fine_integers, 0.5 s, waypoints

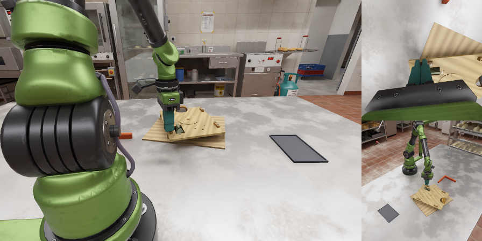R 316 -96 62, -1 0 -100, 96 28 0, 5. Camera -174 -122 314, 90 -2 -43, -3 -100 -1
31616,-9630,6227,-18740,-25122,-5,547

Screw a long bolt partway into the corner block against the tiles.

31763,-9597,6226,-21800,-22608,24,615
